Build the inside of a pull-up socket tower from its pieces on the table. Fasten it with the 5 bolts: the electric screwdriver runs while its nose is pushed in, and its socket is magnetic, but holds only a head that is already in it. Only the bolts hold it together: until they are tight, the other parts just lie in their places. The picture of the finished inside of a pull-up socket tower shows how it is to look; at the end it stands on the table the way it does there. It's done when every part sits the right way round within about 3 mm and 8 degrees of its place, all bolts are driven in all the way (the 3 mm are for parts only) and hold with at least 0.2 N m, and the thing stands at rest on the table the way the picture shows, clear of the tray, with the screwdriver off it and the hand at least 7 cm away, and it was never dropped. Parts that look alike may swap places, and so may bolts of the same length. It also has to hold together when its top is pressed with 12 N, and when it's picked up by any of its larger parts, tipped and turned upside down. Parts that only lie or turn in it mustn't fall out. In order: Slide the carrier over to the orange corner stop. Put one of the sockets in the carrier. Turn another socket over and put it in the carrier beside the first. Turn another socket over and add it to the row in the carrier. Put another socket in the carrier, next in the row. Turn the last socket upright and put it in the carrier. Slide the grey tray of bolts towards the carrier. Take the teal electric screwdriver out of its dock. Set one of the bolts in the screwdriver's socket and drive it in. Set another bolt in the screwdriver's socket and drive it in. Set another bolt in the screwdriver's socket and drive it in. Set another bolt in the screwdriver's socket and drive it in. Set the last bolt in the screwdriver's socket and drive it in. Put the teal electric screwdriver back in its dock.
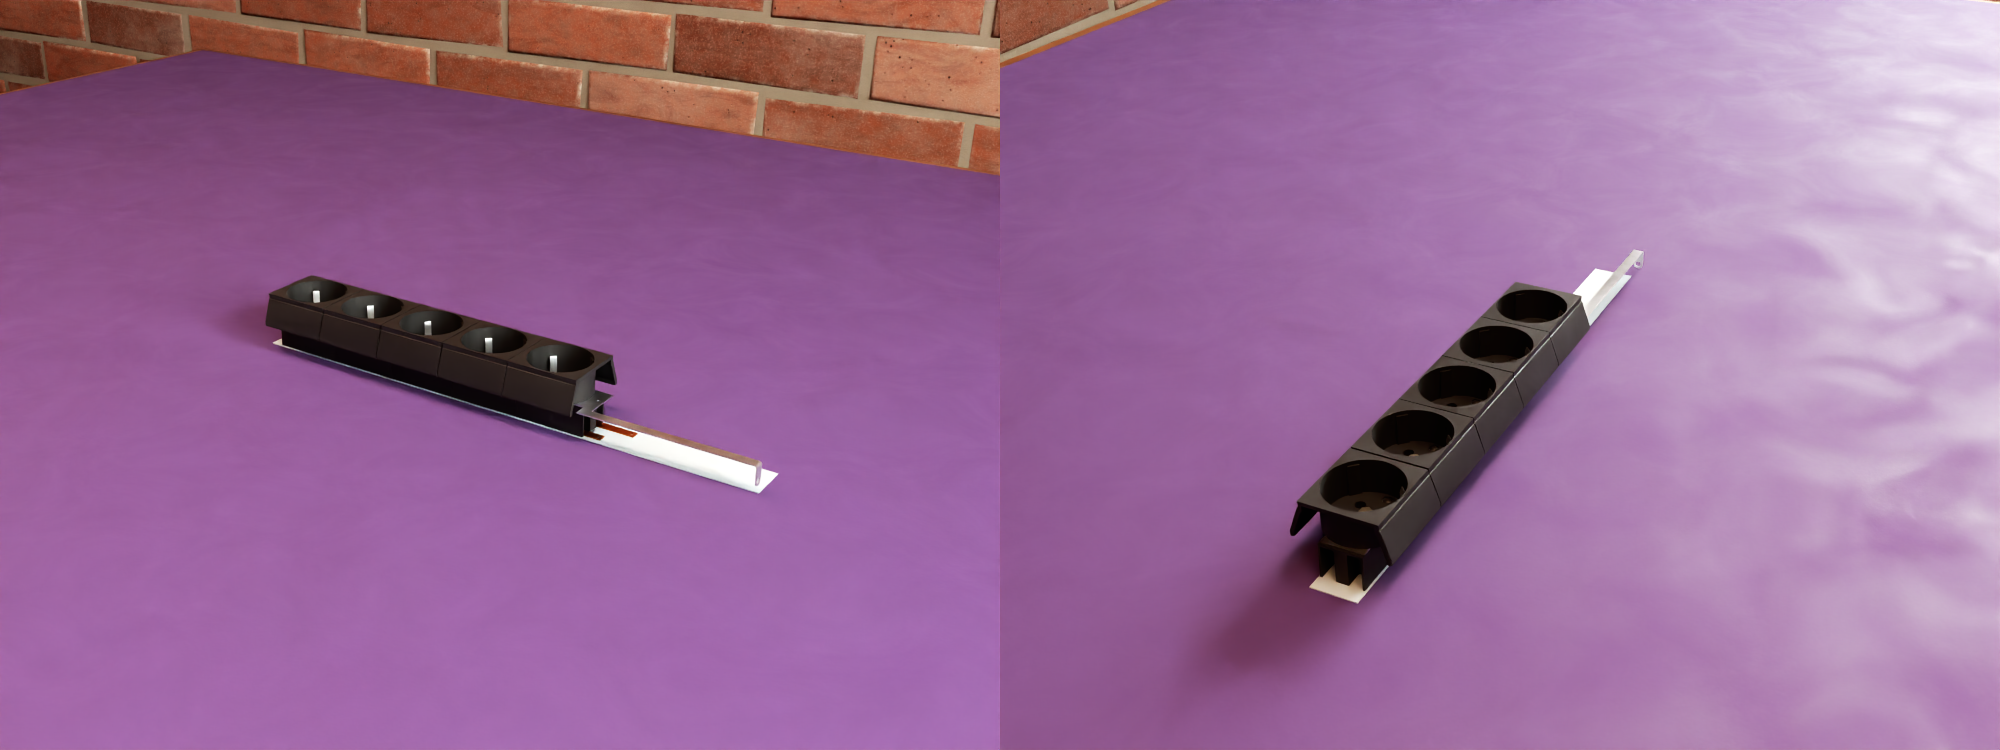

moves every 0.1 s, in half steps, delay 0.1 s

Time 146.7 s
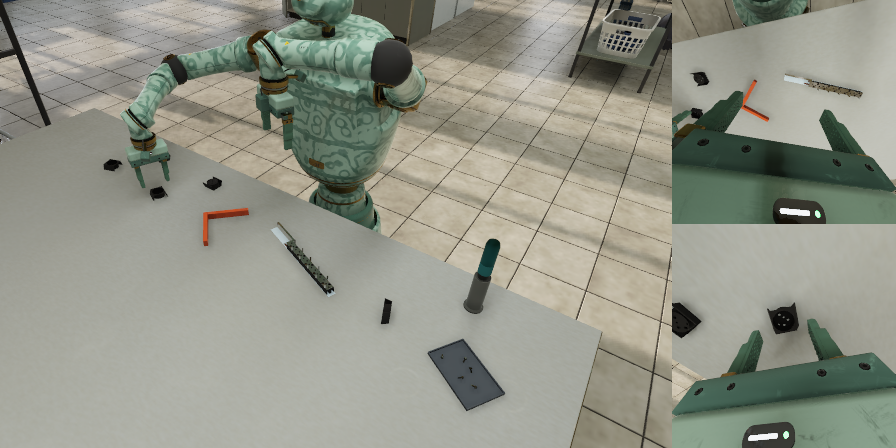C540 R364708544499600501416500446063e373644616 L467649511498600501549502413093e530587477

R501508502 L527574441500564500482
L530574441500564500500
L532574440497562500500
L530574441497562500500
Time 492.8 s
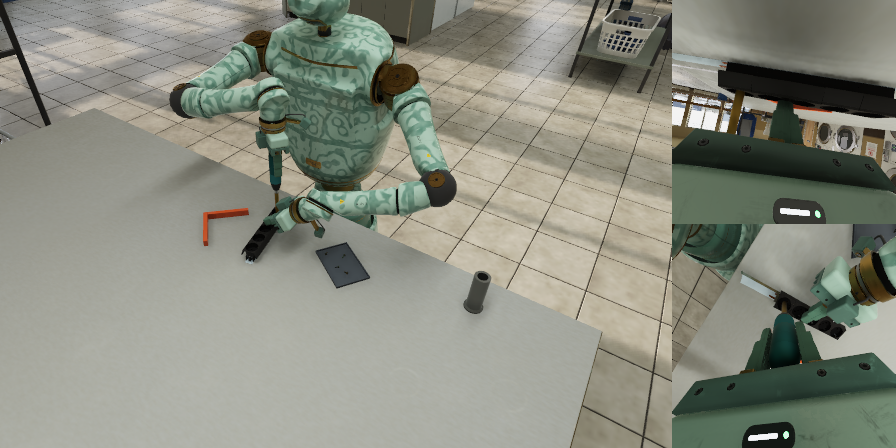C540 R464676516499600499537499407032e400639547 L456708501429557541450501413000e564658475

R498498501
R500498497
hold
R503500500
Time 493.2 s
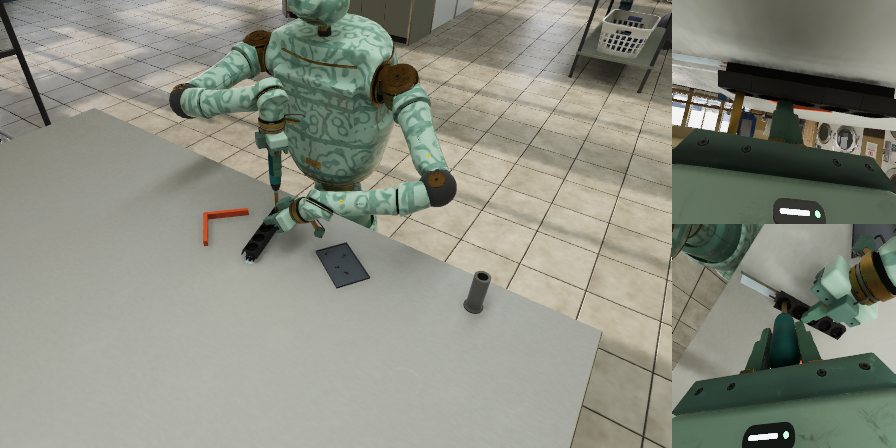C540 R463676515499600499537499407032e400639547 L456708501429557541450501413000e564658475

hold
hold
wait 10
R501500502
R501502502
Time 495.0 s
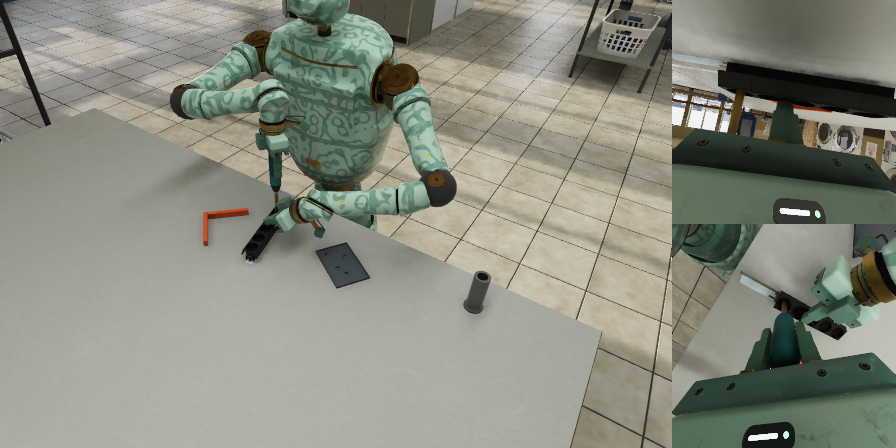C540 R463677515499600499537500407032e400640547 L456708501429557541450500413000e564658475

R503508500
R502508499
R500508500
hold
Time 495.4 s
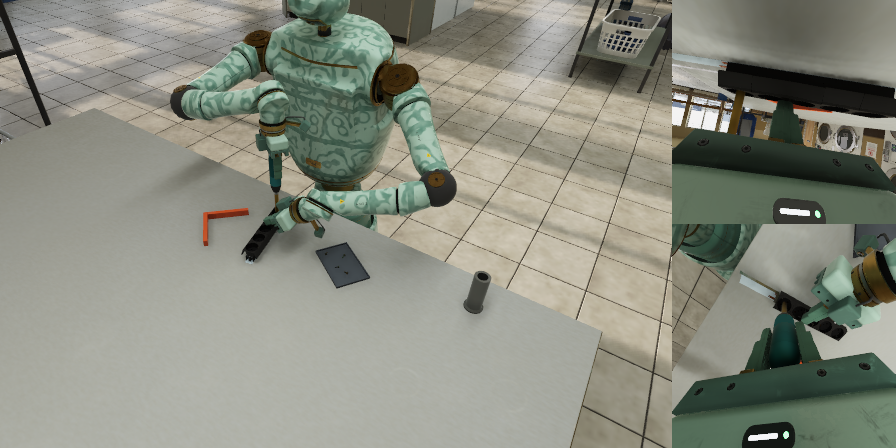C540 R463677515499600499537500407032e400641548 L456708501429557541450500413000e564658475

hold
hold
R501508502
hold
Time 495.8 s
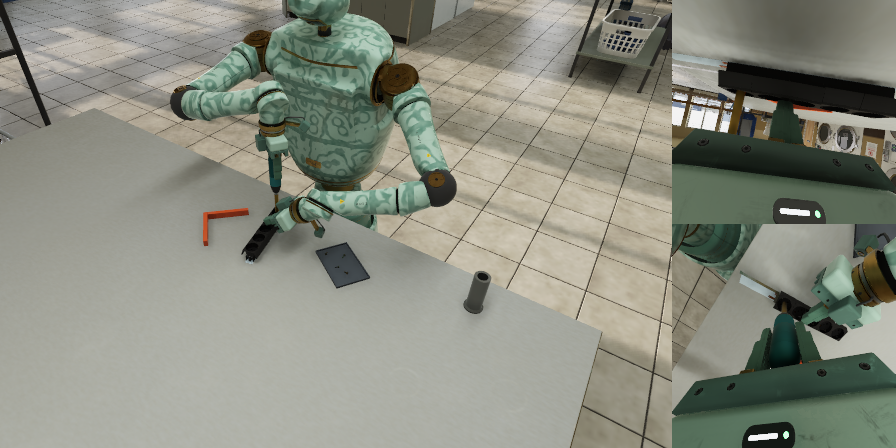C540 R463678515499600499537499407032e400641548 L456708501429557541450500413000e564658475

hold
hold
R500506500
hold
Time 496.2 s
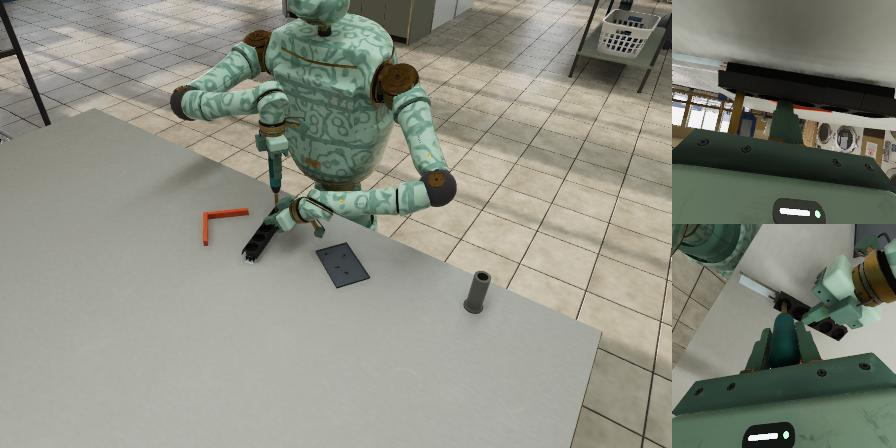C540 R463678515499600499537499407032e400641548 L456708501429557541450500413000e564658475

hold
hold
hold
hold
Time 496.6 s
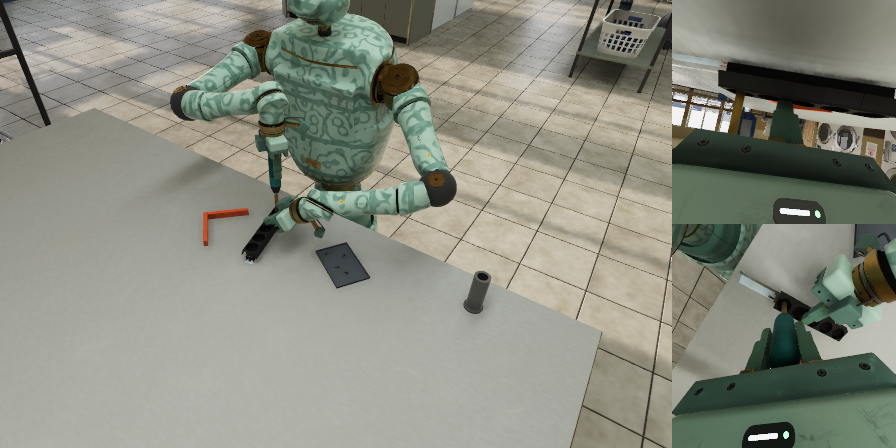C540 R463678515500600499537499407032e400641548 L456708501429557541450500413000e564658475

hold
hold
hold
hold
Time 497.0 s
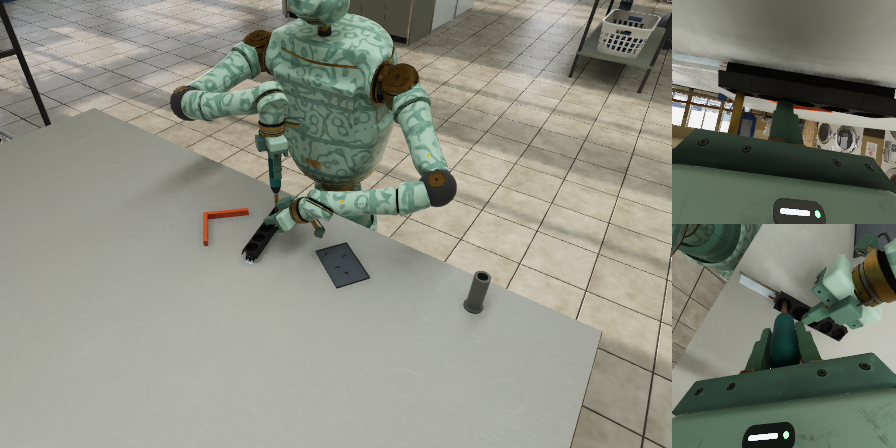C540 R463678515500600499537499407032e400641548 L456708501429557541450500413000e564658475

hold
R502506499
hold
hold
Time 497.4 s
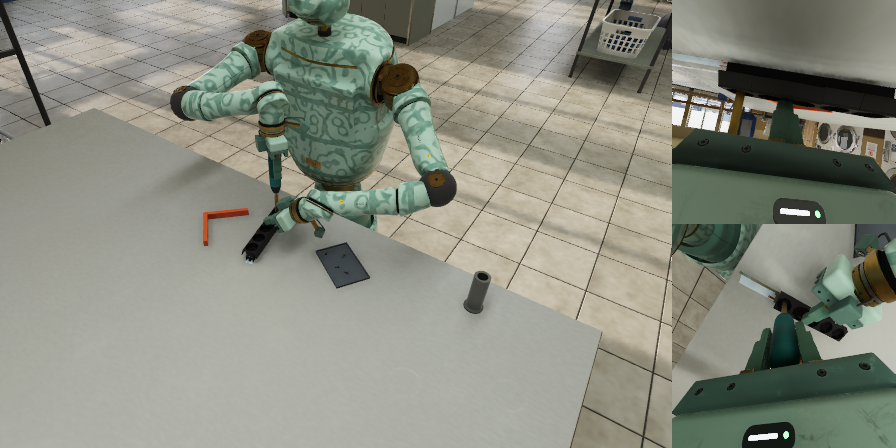C540 R463678515500600499537499407032e400641548 L456708501429557541450500413000e564658475

hold
R501506502
hold
hold
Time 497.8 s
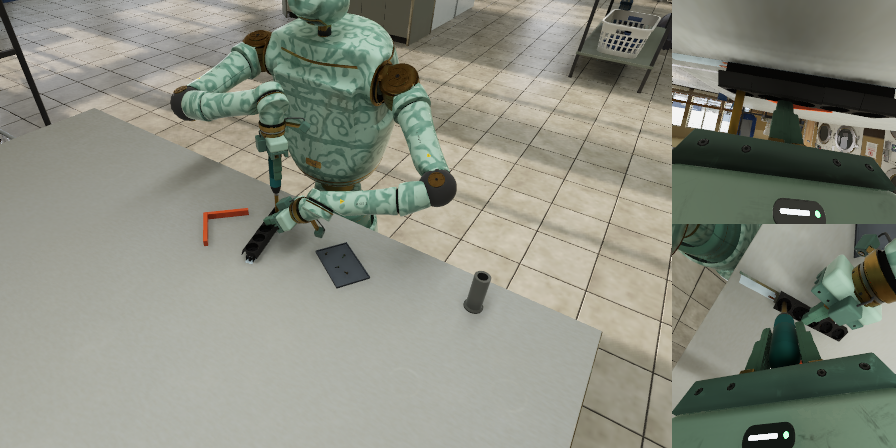C540 R463678515499600499537499407032e400641548 L456708501429557541450500413000e564658475

hold
hold
hold
hold
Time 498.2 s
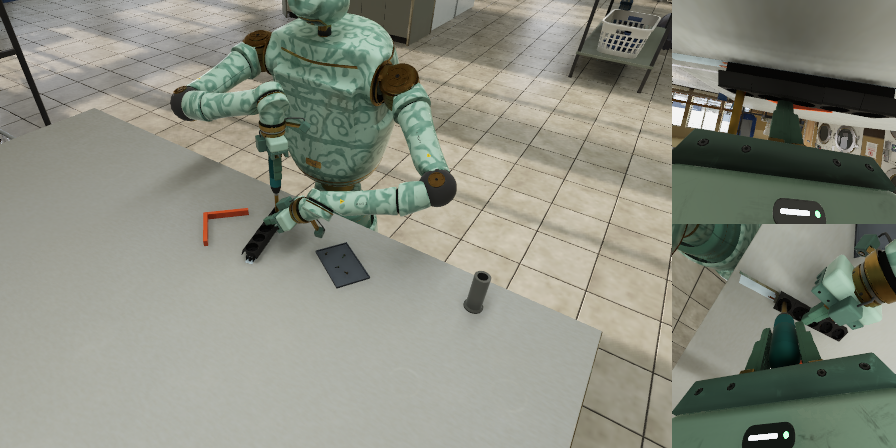C540 R463678515499600499537499407032e400641548 L456708501429557541450500413000e564658475

hold
hold
hold
R500506500
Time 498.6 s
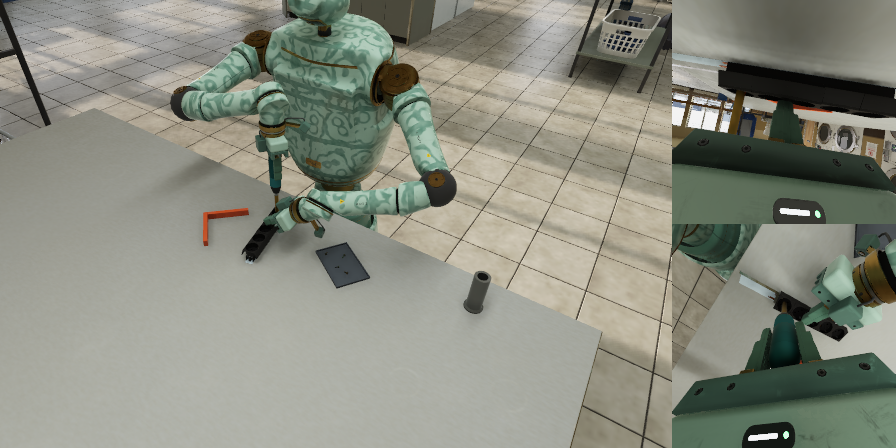C540 R463678515499600499537499407032e400641548 L456708501429557541450500413000e564658475

hold
hold
hold
hold
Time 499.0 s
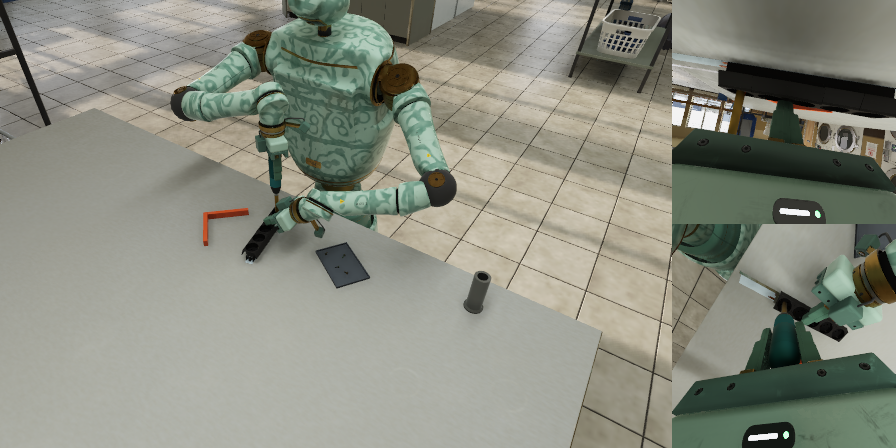C540 R463678515500600499537499407032e400642548 L456708501429557541450500413000e564658475

R501506502
R501502502
R500496500
R500496500
hold
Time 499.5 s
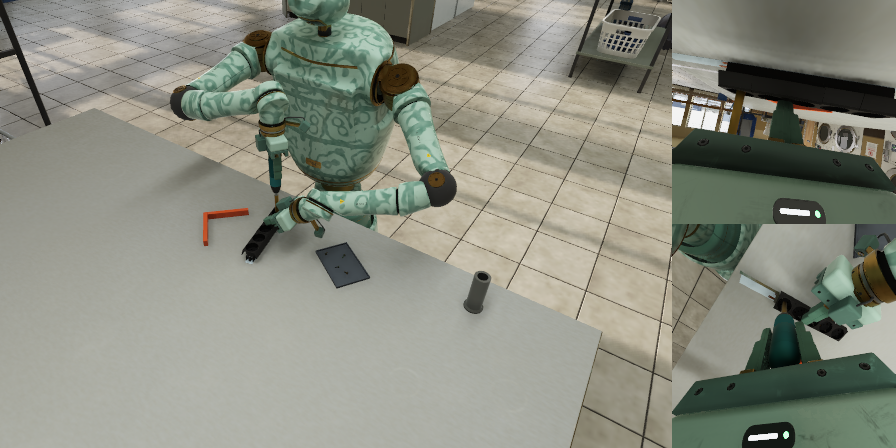C540 R463678515500600499537499407032e400641548 L456708501429557541450501413000e564658475

hold
hold
hold
hold
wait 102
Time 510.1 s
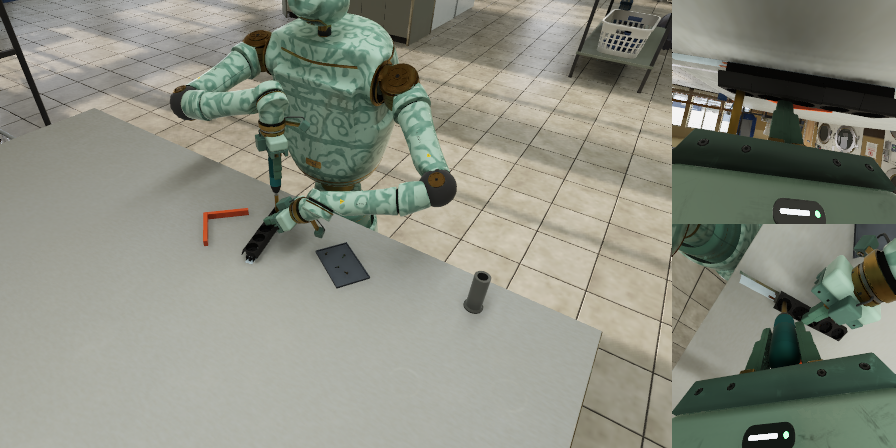C540 R463678515500600499537499407032e400641548 L456708501429557541450501413000e564658475

hold
hold
hold
hold
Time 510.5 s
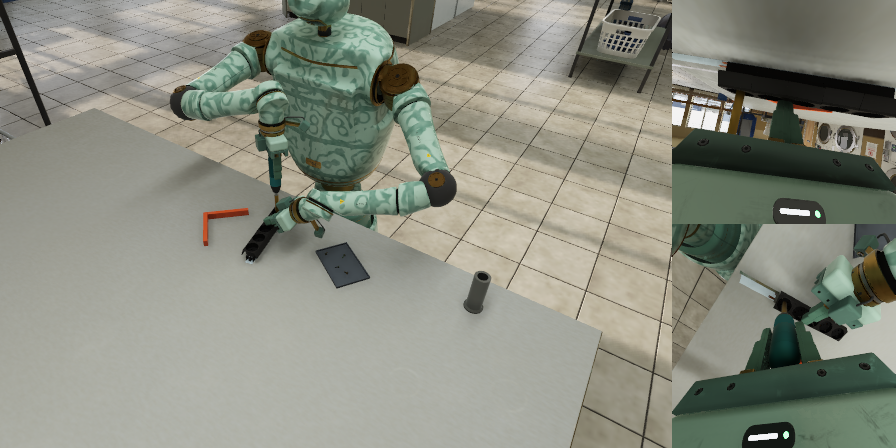C540 R463678515500600499537499407032e400641548 L456708501429557541450501413000e564658475

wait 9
R500498500
R500494500
R500488500
R501482502
R501478502
R500480500
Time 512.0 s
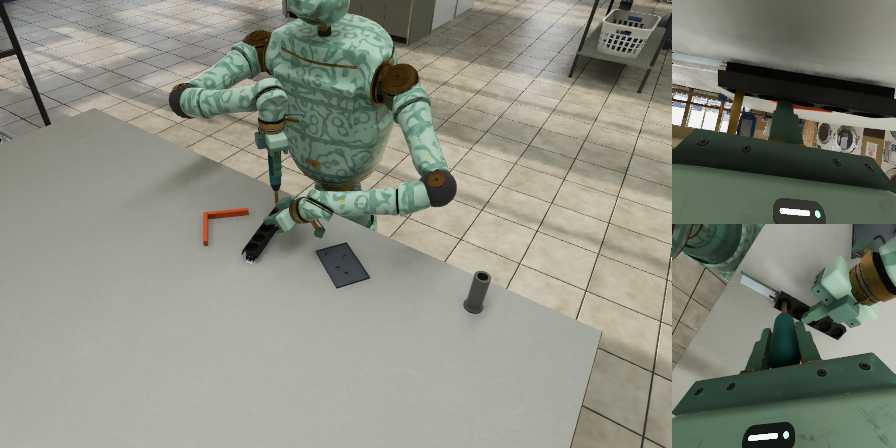C540 R463675516500600499537499407032e399639548 L456708501429557541450501413000e564658475

R499470498
R500454500e502464493
R504438495 L504498499
R506428485 L509488498
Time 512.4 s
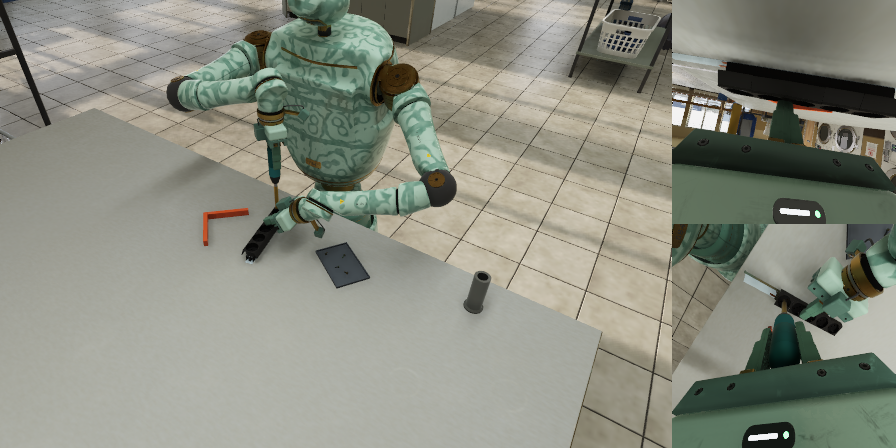C540 R463668515500600499537499407031e399634547 L456708501429557541450501413000e564658475

R512432463 L521472488
R522446437 L540456474
R528460425e557476466 L561454458496500495500
R529472427498500501500 L577462445489502486500
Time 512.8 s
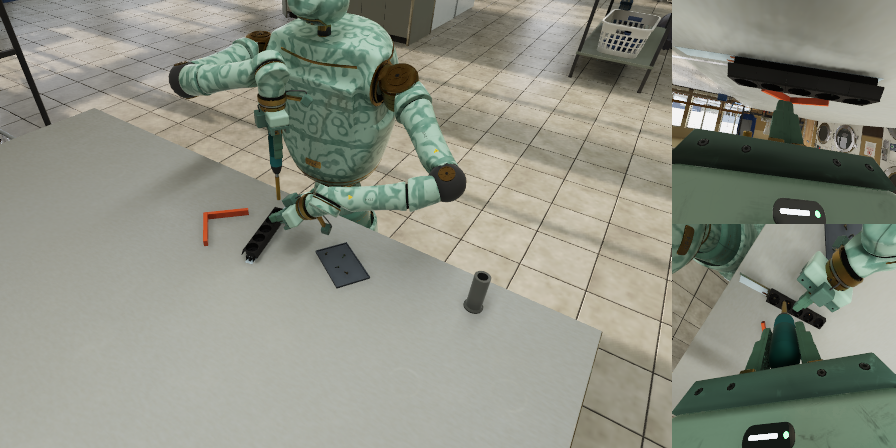C540 R466656506500600500537500407032e404622543 L462702497429558541451500413000e569654475

R521480443 L587482440479506473514
R512484460 L595504433469510461513
R506490478 L600520430462514451500e518446496
L600524427461514447500
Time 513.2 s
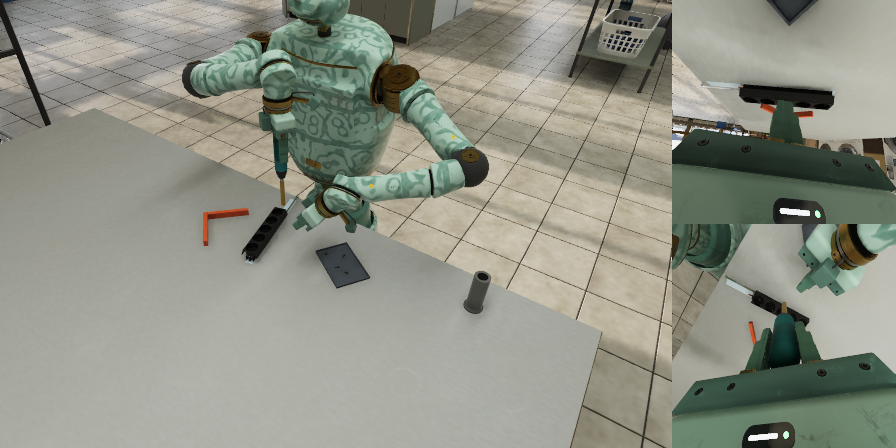C540 R470652495500600500537500407032e415619538 L481699484445577532446497416000e580643475

L602524426460514442500
L603526427462516441500
R500498500 L594530432467514447500
L575538444474512457500
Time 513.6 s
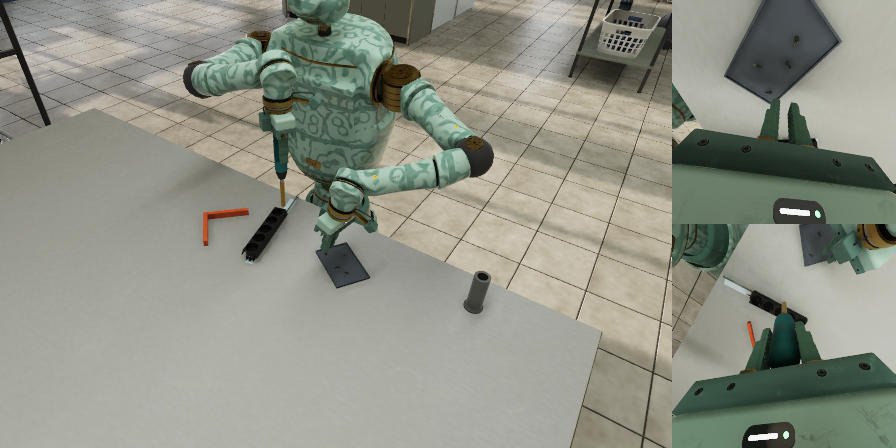C540 R470652494500600499537499407032e415619537 L501704469482598512437498423013e581635474

L552542462482508471500
L525538483491504485500
L508528497
hold
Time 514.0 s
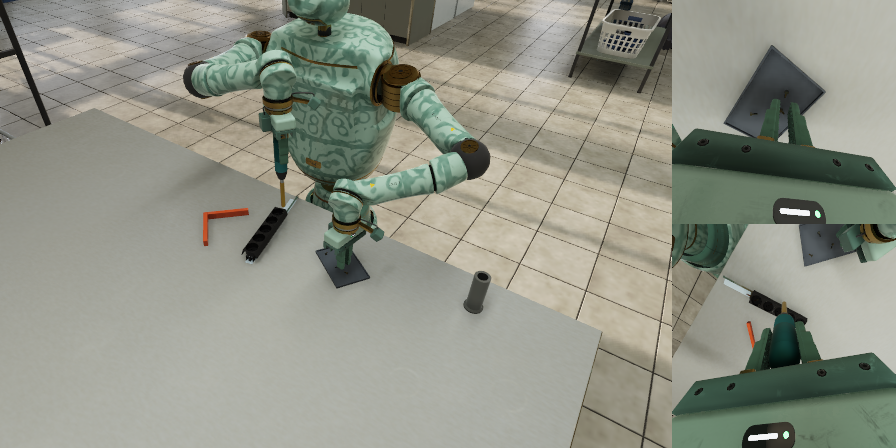C540 R470652494500600499537499407032e416619537 L510712462499600502433501426013e579636474

L500502500
hold
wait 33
L501504502
L501512502
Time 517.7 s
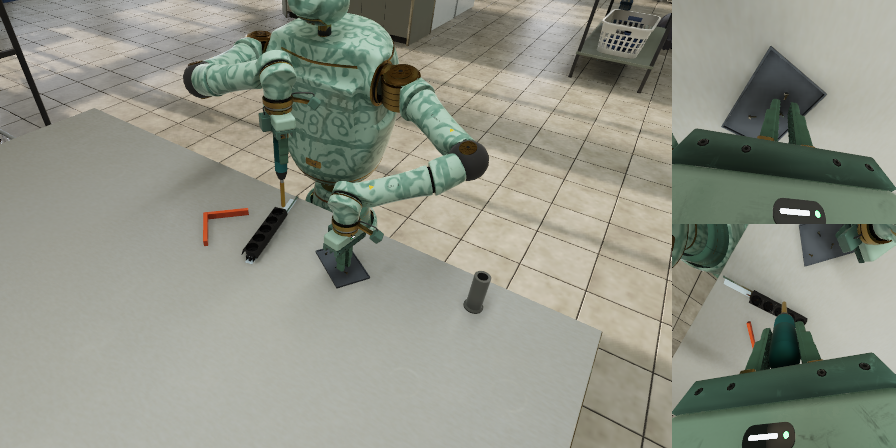C540 R470652494500600499537499407032e416619537 L510713462500600502433501426013e578637473

L501516502
L503516500
L503510500
L501506502
